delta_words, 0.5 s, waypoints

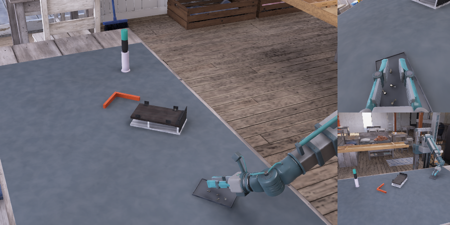R 183 1053 1202, -74 45 50, 62 15 77, 22. Base. Camera 1097, 1 54 84, 100 -2 0

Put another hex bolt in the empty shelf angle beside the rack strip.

R right 6 down 4 near 18 tipaway 8 ccw 5 tipright 3 open 3 B500500500
